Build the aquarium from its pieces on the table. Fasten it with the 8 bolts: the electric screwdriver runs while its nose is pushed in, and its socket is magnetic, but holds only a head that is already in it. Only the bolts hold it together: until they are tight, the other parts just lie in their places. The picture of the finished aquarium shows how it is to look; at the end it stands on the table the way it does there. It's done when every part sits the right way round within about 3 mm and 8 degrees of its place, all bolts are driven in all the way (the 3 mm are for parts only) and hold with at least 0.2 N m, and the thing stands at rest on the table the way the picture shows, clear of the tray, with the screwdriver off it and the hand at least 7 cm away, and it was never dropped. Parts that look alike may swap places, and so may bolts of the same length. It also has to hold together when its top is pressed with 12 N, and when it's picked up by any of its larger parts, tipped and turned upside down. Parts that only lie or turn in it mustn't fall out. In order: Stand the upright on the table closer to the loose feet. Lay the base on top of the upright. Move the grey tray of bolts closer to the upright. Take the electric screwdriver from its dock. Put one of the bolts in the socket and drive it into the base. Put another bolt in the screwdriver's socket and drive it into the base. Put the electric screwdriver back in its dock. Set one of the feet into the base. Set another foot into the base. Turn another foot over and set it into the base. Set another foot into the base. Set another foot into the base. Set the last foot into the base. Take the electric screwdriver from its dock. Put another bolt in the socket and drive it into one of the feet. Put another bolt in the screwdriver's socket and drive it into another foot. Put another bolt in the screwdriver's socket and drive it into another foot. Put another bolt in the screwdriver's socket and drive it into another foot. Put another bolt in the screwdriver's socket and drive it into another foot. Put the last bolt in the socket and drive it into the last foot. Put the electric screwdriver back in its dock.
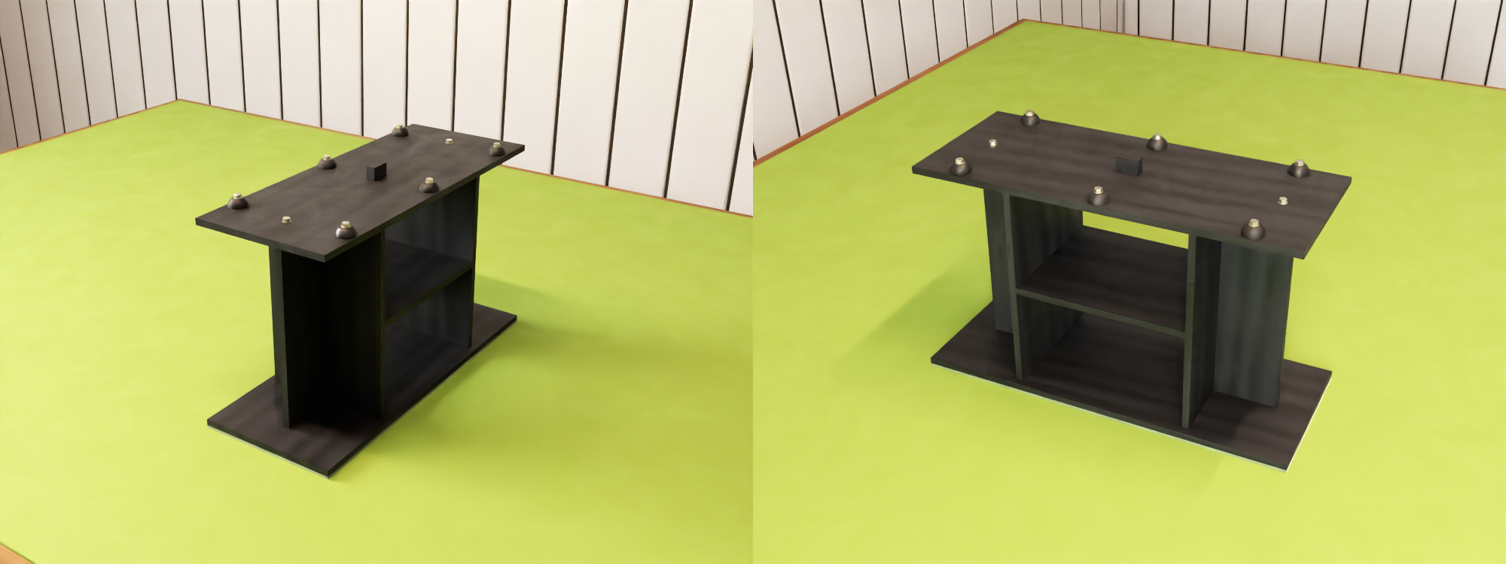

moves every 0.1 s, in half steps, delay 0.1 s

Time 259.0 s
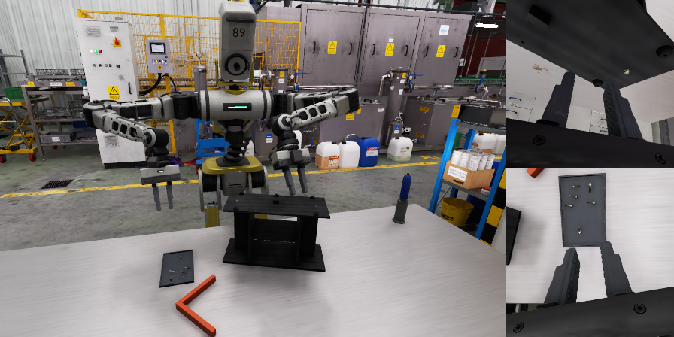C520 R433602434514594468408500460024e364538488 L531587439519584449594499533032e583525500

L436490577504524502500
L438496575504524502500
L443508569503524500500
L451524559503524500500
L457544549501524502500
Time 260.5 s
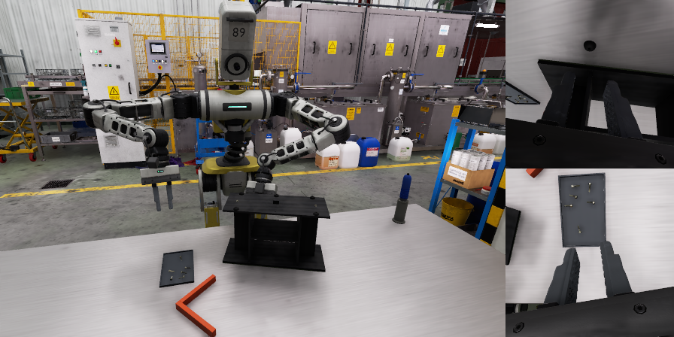C520 R433602434514594468408500460024e364538488 L503632470482582446595500468032e576552496

L495528507498506501500
L497512503
hold
L500500500
L500500500
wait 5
L499502496
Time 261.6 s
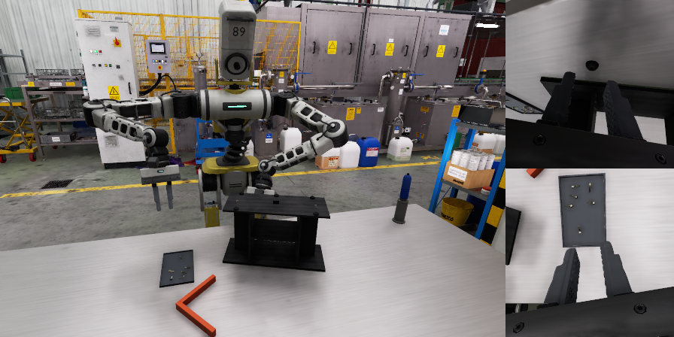C520 R433602434514594468408500460024e364538488 L503636471480582446594500465032e576555497

L498508491500500500496
L496514485
L495520481
L495522481
L494524484
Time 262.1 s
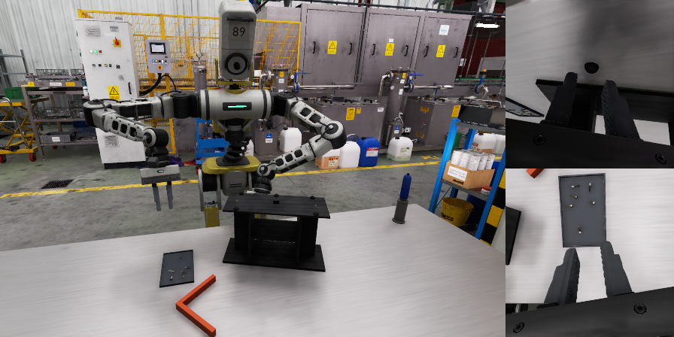C520 R433602434514594468408500460024e364538488 L502640467480582446594500465028e574557496

L495520488
L498514494
L499510498
L498506501
L498504501
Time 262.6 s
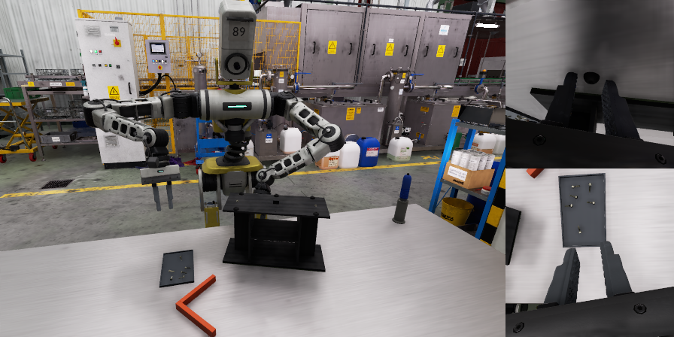C520 R433602434514594468408500460024e364538488 L501644465480582446594500465028e572559496

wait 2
L500504500500502500496
hold
L500504500502500499500
L500504500502498499496
hold
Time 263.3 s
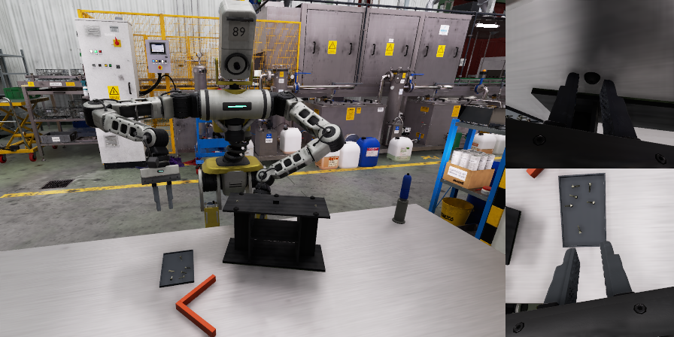C520 R433602434514594468408500460024e364538488 L501644465480582446594500465022e572559496

L502504499500500500496
hold
L502504499500500500496
hold
L502504499500500500496
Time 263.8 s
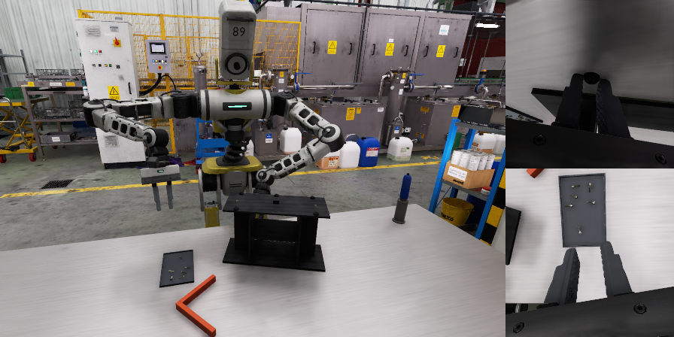C520 R433602434514594468408500460024e364538488 L501644465480582446594500465016e572559496

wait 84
L500498500
L502490499
L502474499502498499500
L506460501502496499500
L510446499500494500500
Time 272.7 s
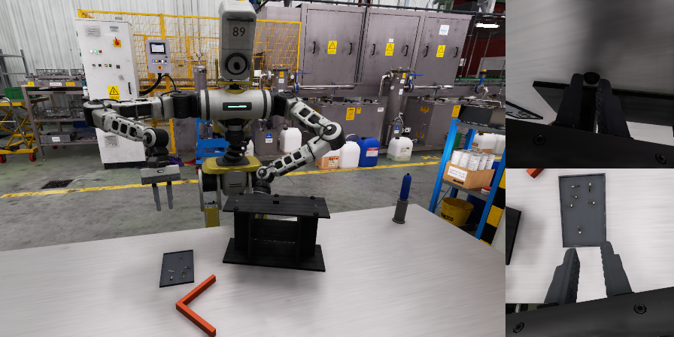C520 R433602434514594468408500460024e364538488 L501638465481582446594500466016e573555495

L516434500502490499500
L521422501502488499500
L524412501503486500500
L528408500503482500500
L530406498502482499500
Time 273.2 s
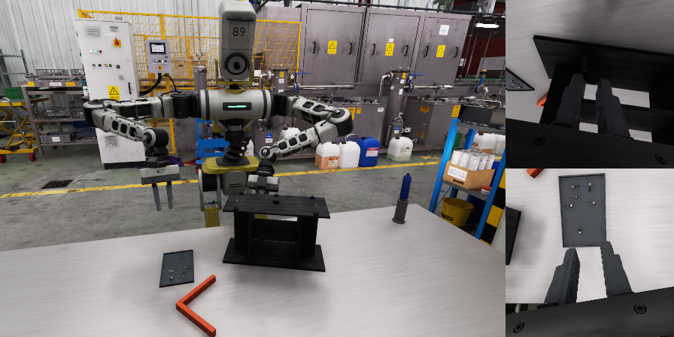C520 R433602434514594468408500460024e364538488 L507616466488583446598500478016e580541497

L530406498502482499500
L530408498502480499500
L532414492502480499500
L533422483502482499500
L531436469500482500500
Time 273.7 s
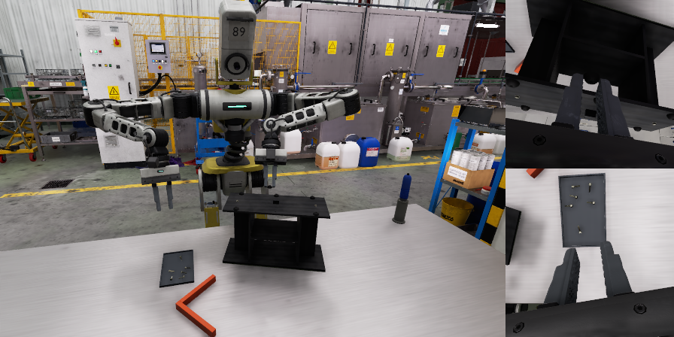C520 R433602434514594468408500460024e364538488 L516591464498584446600500496016e586524502

L531452453500482500500
L530470436499482498500
L527484423499482498500e488488492
L519498417497482500500
L507508418497482500500
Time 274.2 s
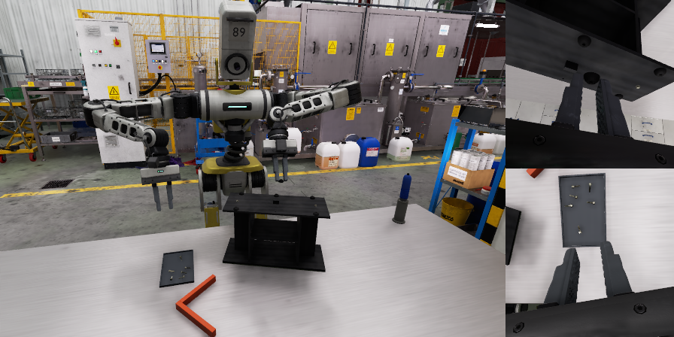C520 R433602434514594468408500460024e364538488 L523584446508584446599499513016e584520502

L491514427497482500500
L478518435497484500500
L468520449497486500500
L464518463497490500500
L471514477497492500500
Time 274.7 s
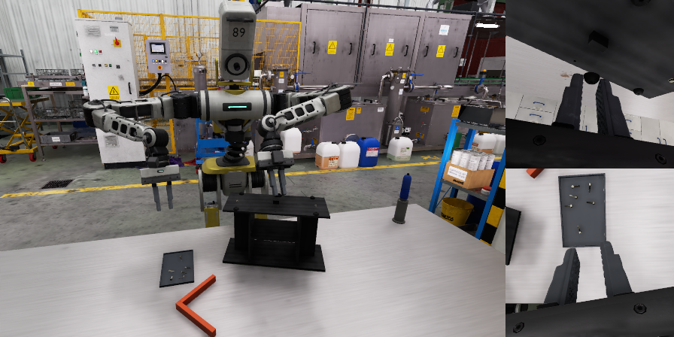C520 R433602434514594468408500460024e364538488 L518589430516583446596499527016e571524491

L480508485
hold
hold
L500500500
hold
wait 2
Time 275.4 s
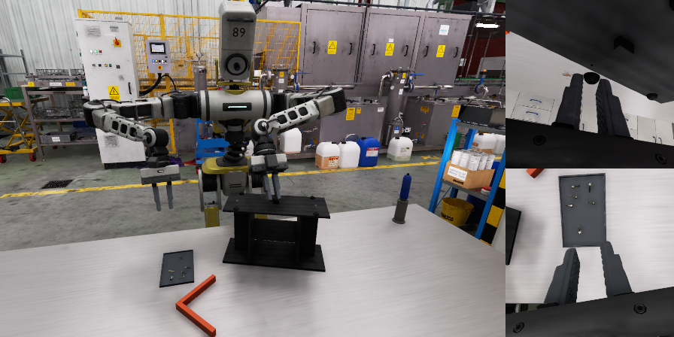C520 R433602434514594468408500460024e364538488 L515590428517582446596499529016e568525489

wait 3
L502502499
L502504496
L502510490
L504514486
L506516485
L504518486
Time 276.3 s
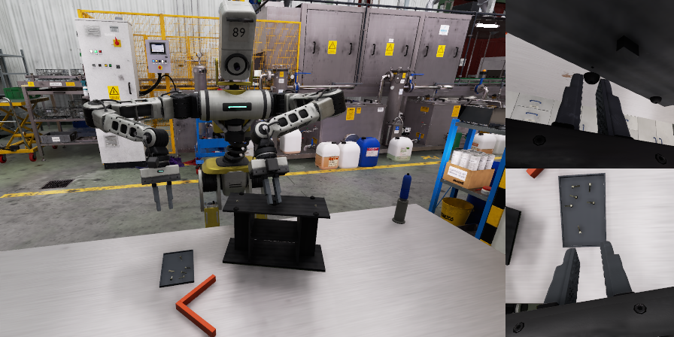C520 R433602434514594468408500460024e364538488 L516592425517582446596499529016e567527489

L504516489
L504512492
L502508496
L500506500
L500506500
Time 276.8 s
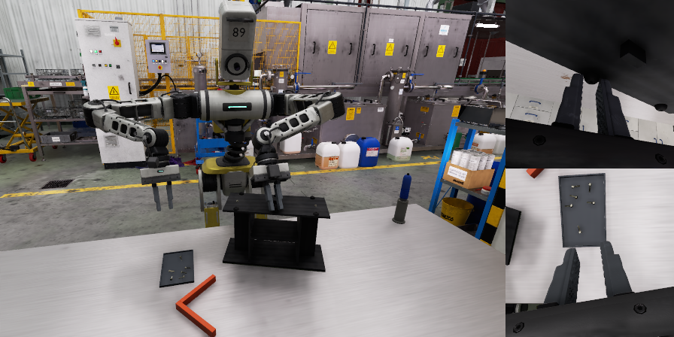C520 R433602434514594468408500460024e364538488 L517596423517582446596499529016e567529488

hold
hold
L500500500500498500515
L500500500500498500508
hold
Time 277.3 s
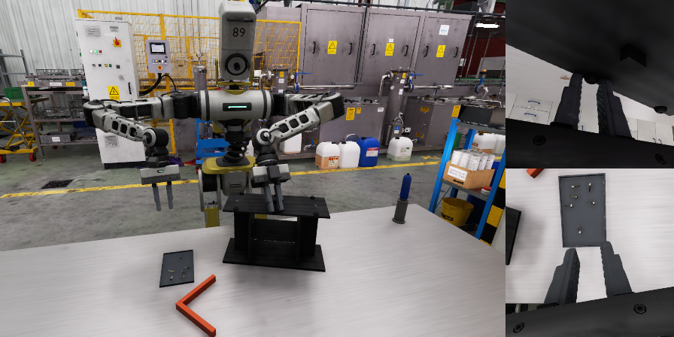C520 R433602434514594468408500460024e364538488 L517596423518582446595499530024e566530488

hold
hold
hold
hold
hold
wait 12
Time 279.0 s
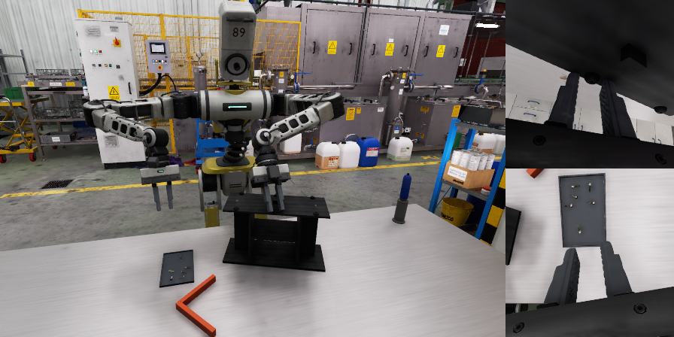C520 R433602434514594468408500460024e364538488 L517596423518582446595499530024e566530488

hold
hold
hold
hold
hold
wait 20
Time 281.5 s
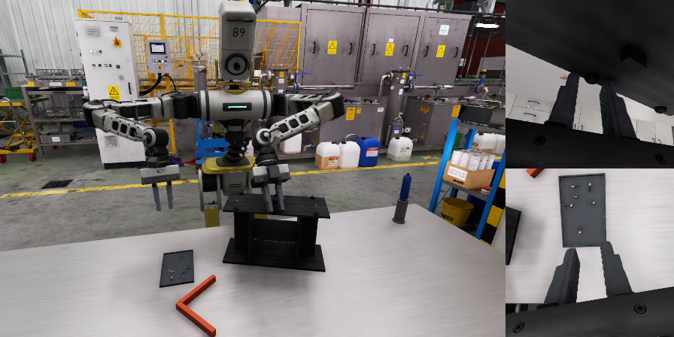C520 R433602434514594468408500460024e364538488 L517596423518582446595499530024e566530488

hold
hold
hold
hold
hold
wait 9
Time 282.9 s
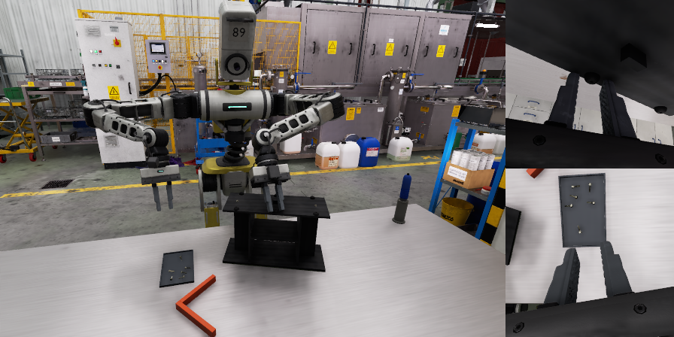C520 R433602434514594468408500460024e364538488 L517596423518582446595499530024e566530488

hold
hold
hold
hold
hold
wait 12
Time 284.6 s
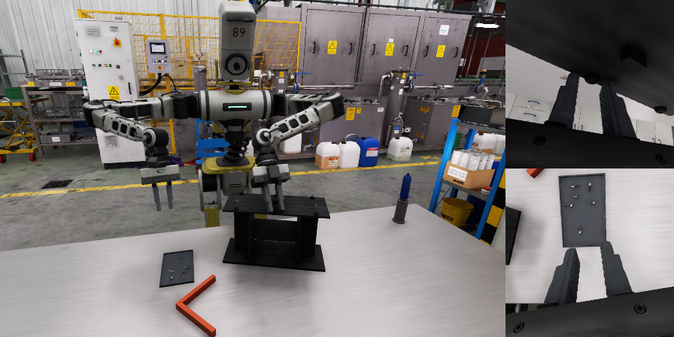C520 R433602434514594468408500460024e364538488 L517596423518582446595499530024e566530488

hold
hold
hold
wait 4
R500504497501500502500 L498498501
R502510496503502500500 L498492501
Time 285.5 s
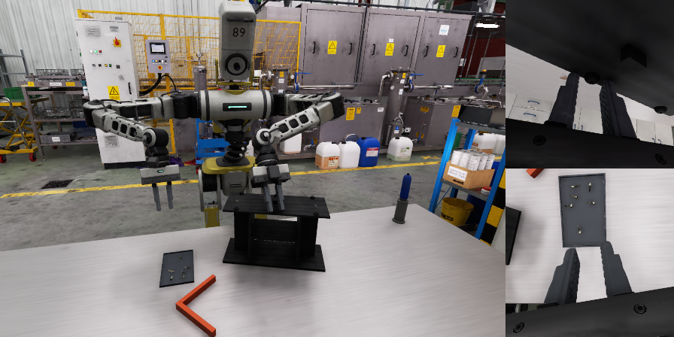C520 R433602434514594468408500460024e364538488 L517596423518582446595499530024e566529488

R505522491506506501496 L503486503498498501500e504484505
R507534484510508502500e523506471 L510480509499494506500
R509546474514512501496 L521474516501488510500e526488515
R512556464515514503500e541512453 L536474522500478516500
R512564459518516503497 L551478530501466523540
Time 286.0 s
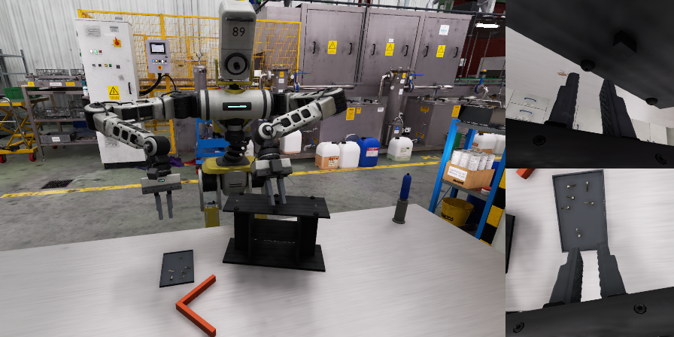C520 R434612430510597477405502468017e372541479 L520591426517583447593505537024e572526492

R516560450518518503500 L568478535500456528500
R517564452519520505500 L579486541501448533500
R517560452518518506500 L586488543501442536500
R515554456515516506500 L590490545501440536500e568504569
R513546463512514505500 L591490544503440534500
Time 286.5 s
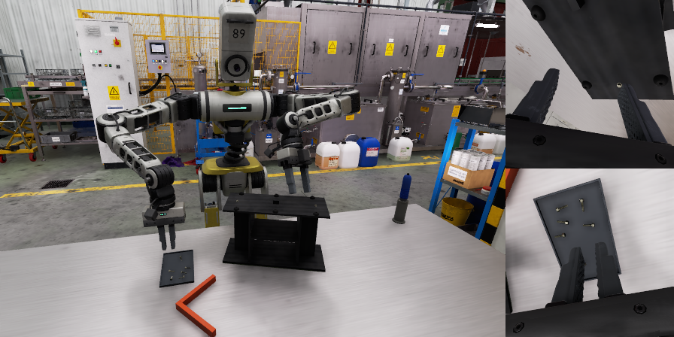C520 R439629416503600493401502484014e390549466 L540586437515588454561529574064e591527507

R510534471509512505500 L591490544504438533500
R505524481505508503500 L590492545504436530500
R503512487501504502500 L588490546503436529500
R502504496 L588490546503436529500
L591490547505436527500
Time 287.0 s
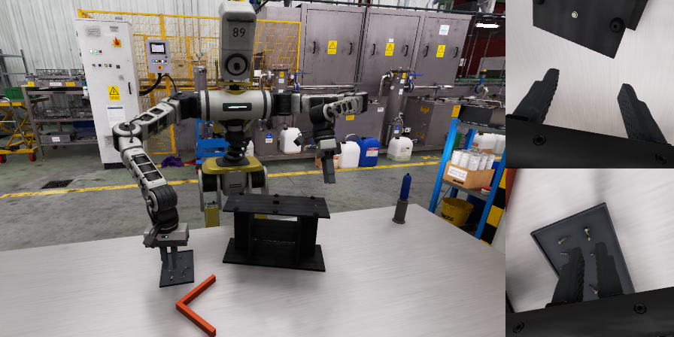C520 R441636410500600500400500493014e400553463 L565583450512593464497536593064e604530529

L591494547506436526500e522500570
L591498547505434525500
L591498547505434522500
L591502547507434520500
L592506545507434520500
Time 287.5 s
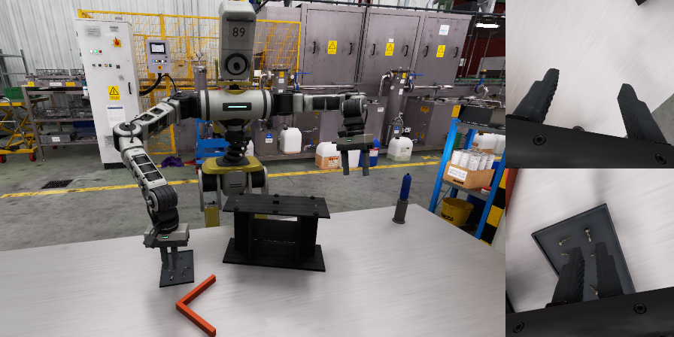C520 R441636411500600500400500492014e399553463 L590582463508596475435524572064e608532547

L592508545507432518500
L591508547508432516500
L591508549507432515500
L592510548507432512500
L591510547507432512500
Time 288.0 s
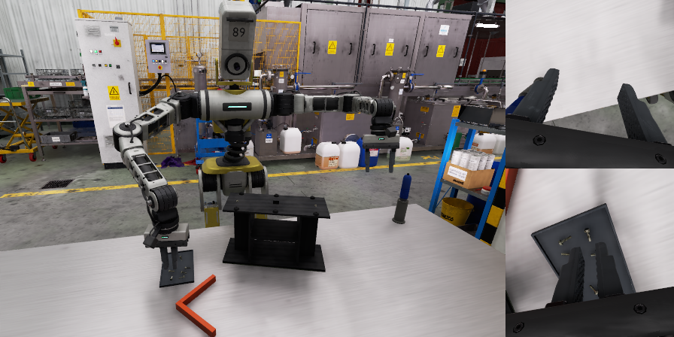C520 R441636410500600500400500492014e399553463 L616584476505599486402507516064e609534556

L590508545509432511500
L590508545510432509500
L586506543509436508500
L577506540509442505500
L567506533508450504500e500492482
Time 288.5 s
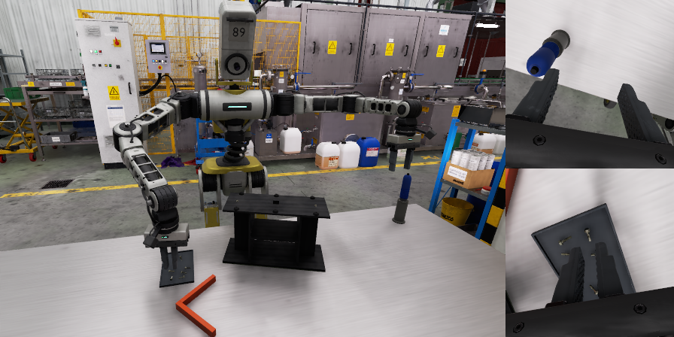C520 R441636410500600500400500492014e399553463 L640586489500600496411498454064e609534555

L550506523506462501500
L534504516504474499500
L519502510503486500500
L508500504500494500500
hold
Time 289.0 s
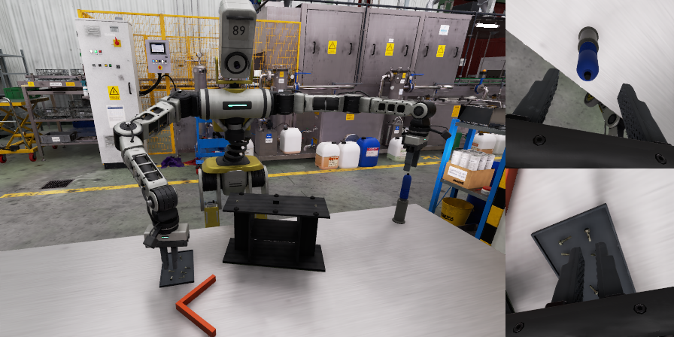C520 R441636410500600500400500492014e400552463 L651587494499600500427499432064e609533552

hold
hold
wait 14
R500504500 L500504500
R500510500500500500496 L500512500500500500484
R500516500 L500524500
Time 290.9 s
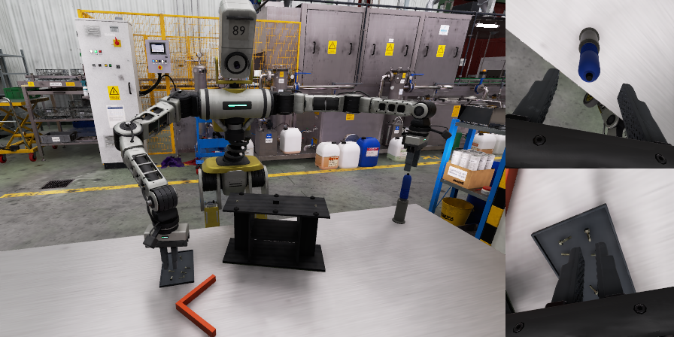C520 R441636410500600500400500493014e400553463 L651588494499600500427500432064e609533552

R500518500500498500500 L500534500
R500520500 L501542502
R500522500 L501550502502500499500
R500520500 L500554500
R499514498 L500554500
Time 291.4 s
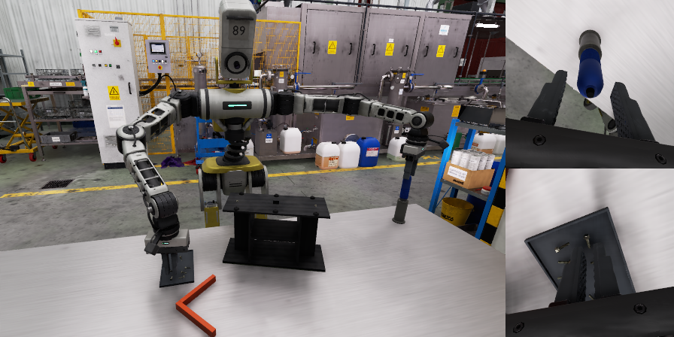C520 R441642411500600500400500492010e402556463 L651599494500600501427500432048e608536551

R500510500 L500550500
R501510502 L497544500
R500508500 L498534501
L500522500
L500512500
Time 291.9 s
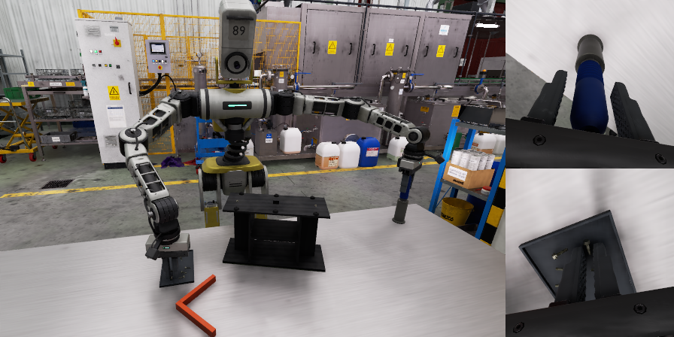C520 R441644411500600500400500492010e403557463 L651611494500600501427500431048e608539549

R502502499
L500500500
hold
R500502500500500500490 L500500497500500500460
L502500499500500500460
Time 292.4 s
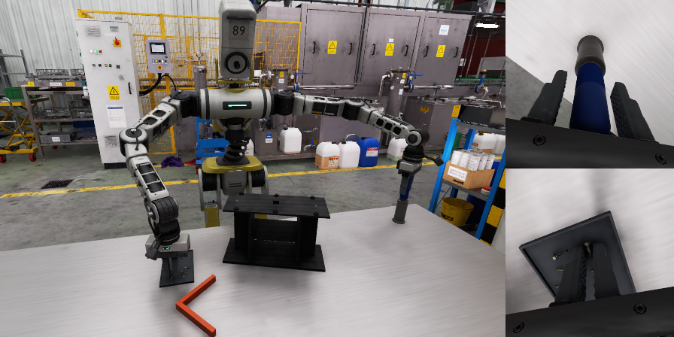C520 R441644410500600500400500492009e403557463 L650612494500600501427500431047e608539549

L500500500500500500467
hold
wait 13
R500500500 L500498500
R500496500 L500494500
R500488500 L500486500
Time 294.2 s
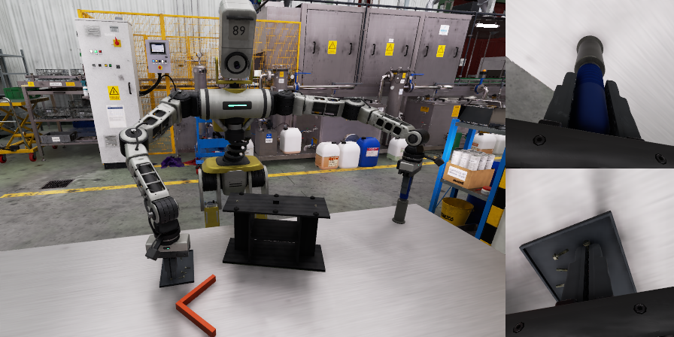C520 R441644410500600500400500492002e403557463 L651612494500600501427500431030e608539549

R503476500502496499500 L500474500
R508464504500494497500 L499464498
R520450509498488494500 L499454498
R530438514498482491500 L500446500
R539428519495476488500e473462502 L500442500
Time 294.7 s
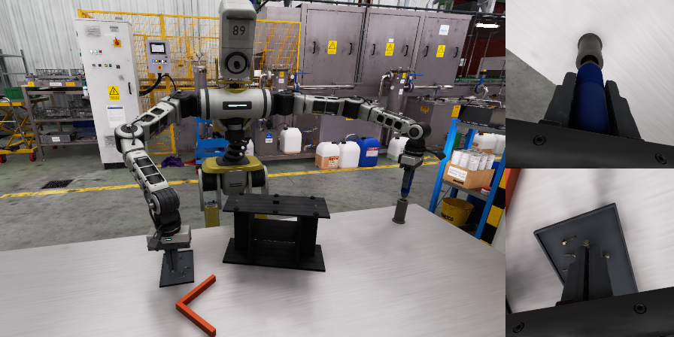C520 R444634412503600499401503484002e398551463 L651603494500600501427500431030e608537551

R548422523494472487500 L500442500
R554420528493468485500 L500442500
R558418529492466484500 L500444500
R558416529490464482500 L493444498500500503500
R557418528490464482500 L486448493
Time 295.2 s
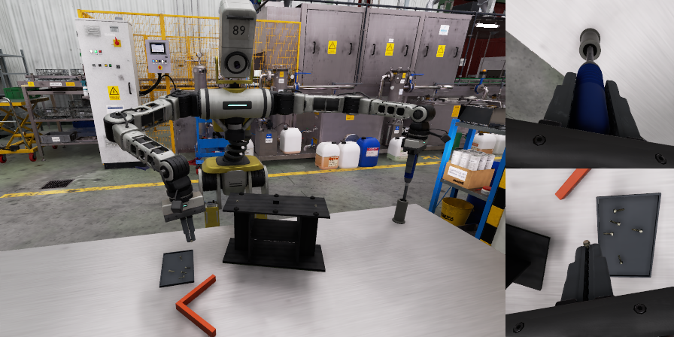C520 R458612419518598494411513456002e392543464 L650588494500600501427500431030e609533552

R557418528487466485500e494472499 L470454486502500506500
R558422529486466486500 L454462476503500510500e498486486
R564434533486466486500 L436470467503500513500
R571450535484466484500 L421478462504500515500
R578468537483466486500 L412482456504500517500
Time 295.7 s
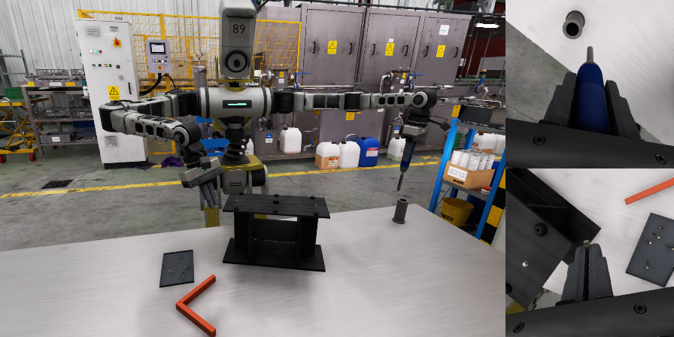C520 R475592427534594490433517427002e392536464 L638577488491600503427496431030e608531548

R583482540483468486500 L405482452505500519500
R587496545480468485500 L404482450505500519500e494494461
R588508546480470485500 L404482450504500520500
R583514543481472487500 L405482452504500520500
R573516538481476490500 L406484453507500520500e487496453
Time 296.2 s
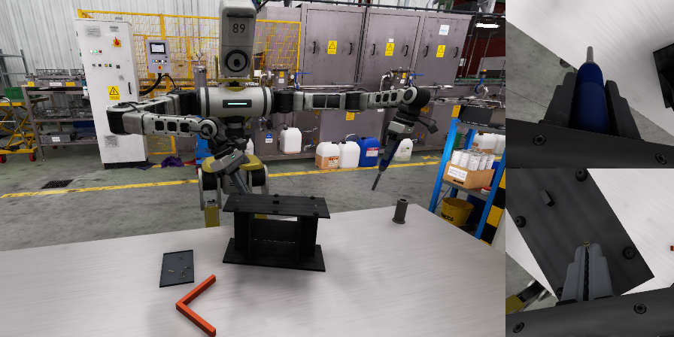C520 R499590439549586487461509409002e402540460 L612572474474596507429486431030e607531538

R558516529485482492500 L405482452507500520500
R541518521489488493500 L403480453504500520500
R523518512493492495500 L403482453504500520500
R511518507 L405482454505500519500e479496450
R504514502 L406482453505500519500
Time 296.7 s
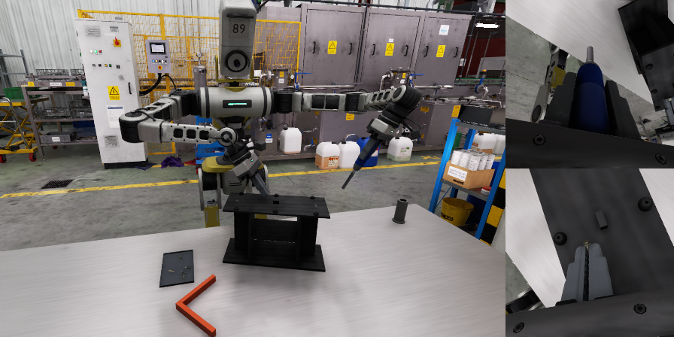C520 R511594445556581485474500404002e408544459 L585568461456589513433477430030e602530524

R500512500500500500500 L407486450504500520500
R500510500 L407494450504500520500
R499506498 L406498453505500519500e465506449
Re500502497 L409504456505500519500
L414512457504500517500e464514454
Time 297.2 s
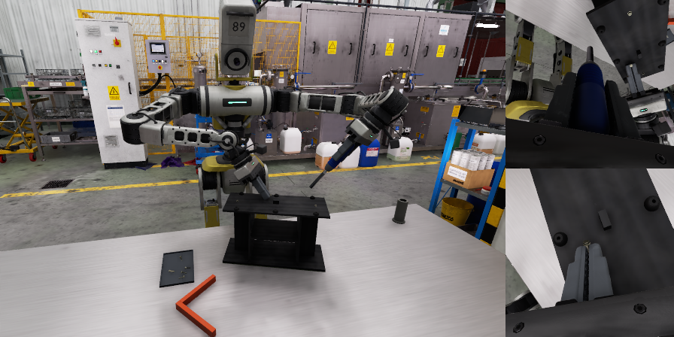C520 R512596445557581485474500403002e409544459 L559565448441579517437468429030e592533509

L427516462504500515500
L443506469502500512500
L461508481501498510500
L476506486501498507500
L489502493
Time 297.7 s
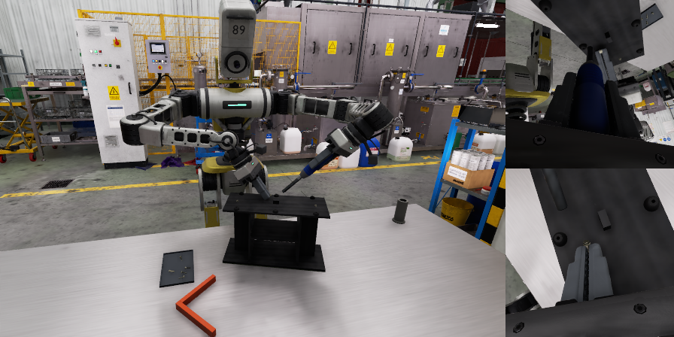C520 R512596445557581485474500403002e408545459 L543569440432571519442463427030e585536501

hold
hold
hold
hold
hold
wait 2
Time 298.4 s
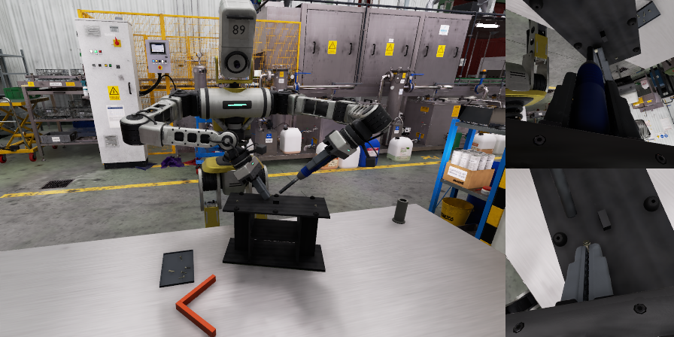C520 R512596445557581485474500403002e408545459 L542569439431570519442463427030e585536501

hold
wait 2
L499500498
L496500498
L490500498
L483498498
